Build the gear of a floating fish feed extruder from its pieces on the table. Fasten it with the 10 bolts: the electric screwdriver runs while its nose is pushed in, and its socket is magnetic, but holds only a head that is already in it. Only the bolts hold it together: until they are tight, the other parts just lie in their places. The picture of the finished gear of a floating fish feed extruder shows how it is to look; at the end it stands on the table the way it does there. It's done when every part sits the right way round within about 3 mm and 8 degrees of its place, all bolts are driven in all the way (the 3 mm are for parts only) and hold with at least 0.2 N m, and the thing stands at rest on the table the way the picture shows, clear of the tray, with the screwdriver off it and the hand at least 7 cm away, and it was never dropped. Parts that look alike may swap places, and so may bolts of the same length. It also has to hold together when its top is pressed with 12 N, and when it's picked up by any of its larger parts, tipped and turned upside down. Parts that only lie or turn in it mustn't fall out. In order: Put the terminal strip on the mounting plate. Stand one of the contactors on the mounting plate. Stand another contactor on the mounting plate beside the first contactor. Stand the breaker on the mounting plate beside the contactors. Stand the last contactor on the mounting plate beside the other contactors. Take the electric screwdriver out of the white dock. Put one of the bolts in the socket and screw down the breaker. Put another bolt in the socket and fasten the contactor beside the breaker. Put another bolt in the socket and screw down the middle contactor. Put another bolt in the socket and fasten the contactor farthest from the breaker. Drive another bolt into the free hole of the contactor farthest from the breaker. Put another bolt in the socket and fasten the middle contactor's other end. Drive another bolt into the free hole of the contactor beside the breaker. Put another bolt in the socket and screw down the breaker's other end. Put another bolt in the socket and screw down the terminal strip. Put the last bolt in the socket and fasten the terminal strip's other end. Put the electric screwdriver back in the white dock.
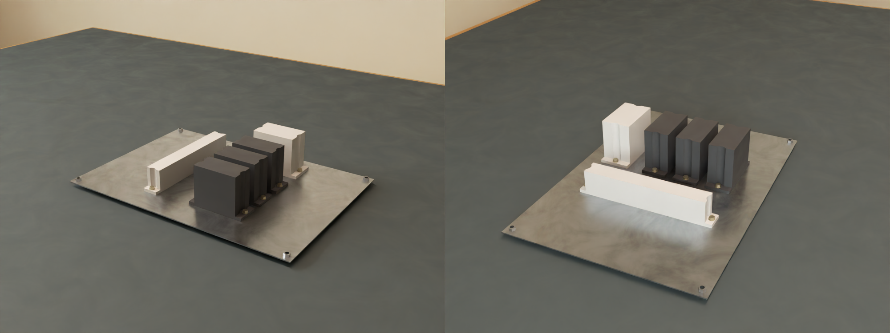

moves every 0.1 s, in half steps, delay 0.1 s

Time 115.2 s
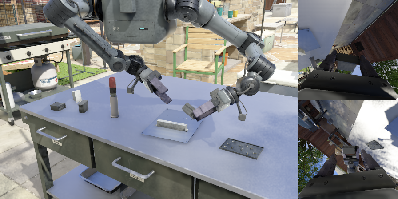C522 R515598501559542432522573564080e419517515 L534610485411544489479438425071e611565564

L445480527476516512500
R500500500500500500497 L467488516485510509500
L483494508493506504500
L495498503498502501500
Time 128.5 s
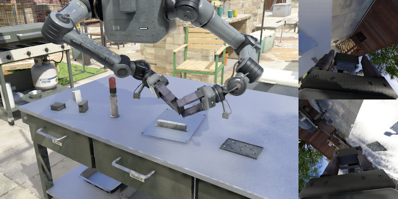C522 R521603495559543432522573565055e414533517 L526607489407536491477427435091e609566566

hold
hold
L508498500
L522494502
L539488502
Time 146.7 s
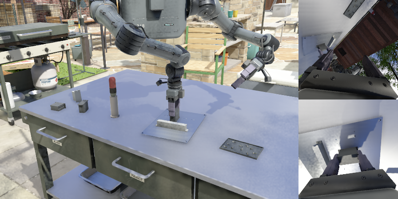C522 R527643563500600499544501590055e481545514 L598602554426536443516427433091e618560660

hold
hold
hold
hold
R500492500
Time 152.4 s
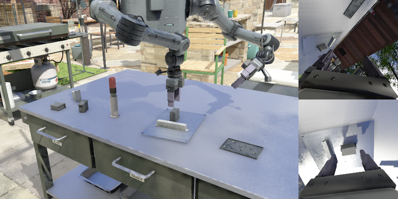C522 R527630563500600499544501590071e482536512 L598602554426536443516427433091e618560660

R501464498e502458501 L500464500e501458498
R502452499e499450502 L502454501e501446498
R500448500e499448502 L500448500e501444498
R500446500e499444502 L500446500e499444498
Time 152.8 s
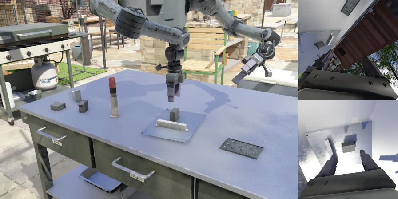C522 R527621563500600499544501590071e482526512 L599593554426536443516427433091e619549660

R500450500e499448502 L500450500e497448497
R500460500e497460503 L500460500e495456495
R500476500 L500474500e495470495
hold
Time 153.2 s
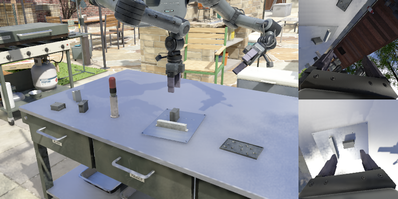C522 R527611563500600499544501590071e482516512 L598583554426536443516427433091e619540660

hold
hold
hold
R500498500
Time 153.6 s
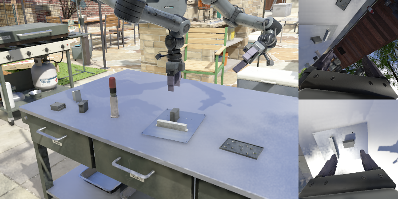C522 R527610563500600499544501590071e482516512 L598582554426536443516427433091e618540660

hold
hold
B499500498
B496502491
B491505479
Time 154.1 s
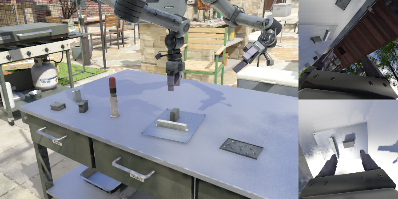C522 R526610563500600499545501589071e482516513 L598582554426536444515427433091e619540659

B485508466
B480511455
B476513445
B473515437
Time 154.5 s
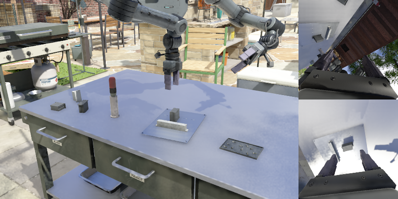C522 R524610569500600499557501582071e473516526 L593582550419536454506427432091e628540652

B471517432
B469518428
B468518426
B469518426
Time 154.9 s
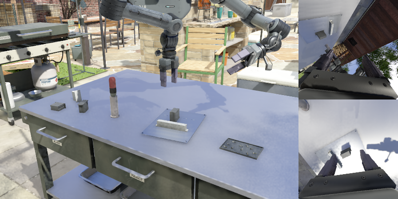C522 R521610580499600499573501568071e461516549 L585582547411536473491427432091e642540638

B470517429
B472516435
B475514442
L500500500 B479512450
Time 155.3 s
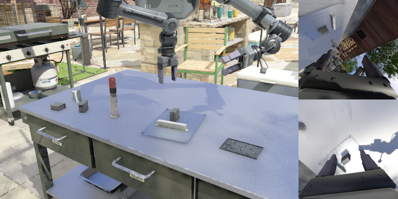C522 R521610591499600499586501552071e456516572 L576582545407536492477427435091e651540623

B483509460
B487506471
B493503484
hold
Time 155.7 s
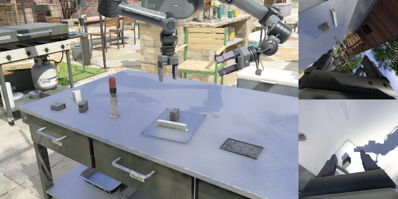C522 R521610596499600499590501543071e455516584 L572582545407536501471427438091e653540615

hold
hold
hold
hold
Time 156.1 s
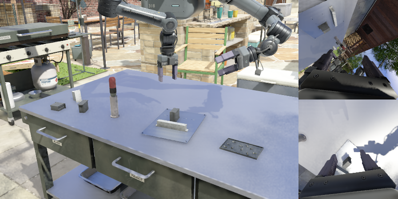C522 R521610596499600499590501543071e455516583 L572582544407536501471427438091e653540615

hold
hold
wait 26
R492500500500502500503
R477498502500504500500
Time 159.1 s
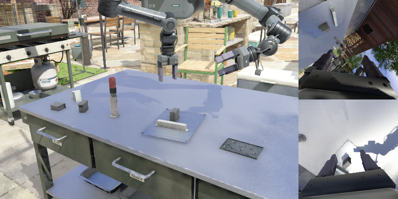C522 R520610596499600499590501543071e454516583 L572582544407536501471427438091e653540615

R456494503500508500496e462474504
R433490505500512500500e445454506
R416488505500514500489
R408486503500514500500
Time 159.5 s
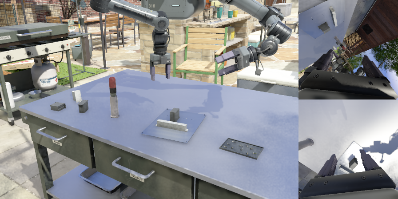C522 R506608596499600499594501535063e442509586 L572582544407536501471427438091e653540615

R406484502500516500500
R406486504500516500500e407472548
R405490506500516500496
R403494506502516501500
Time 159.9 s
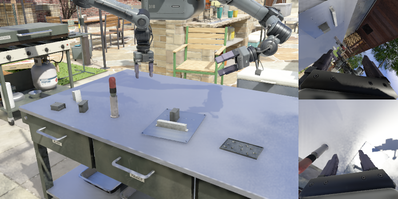C522 R485605597499600499597501523059e420504597 L572582544407536501471427438091e653541616

R403500506502516501500e417480573
R407512507500516500500
R409522507500516500497
R413526510500516500500
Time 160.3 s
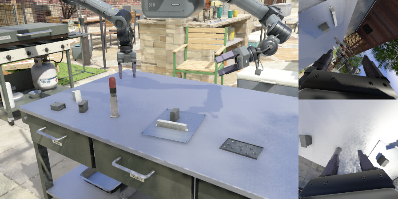C522 R464608599499600500599501511056e403502614 L572582544407536501471427438091e653539615

R411528509500516500500
R409534509500516500500e450526596
R411538508500516500497e458534596
R413542508500514500507
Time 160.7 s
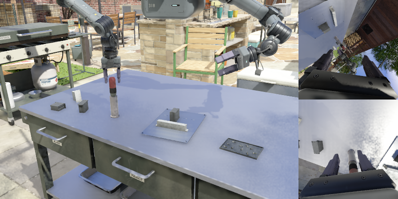C522 R444615601500600500600500498053e392507635 L572582545407536501471427438091e653539615

R416544505498514501500
R418544505499514502500
R418542505500514500500
R416544507498514499500e491524551
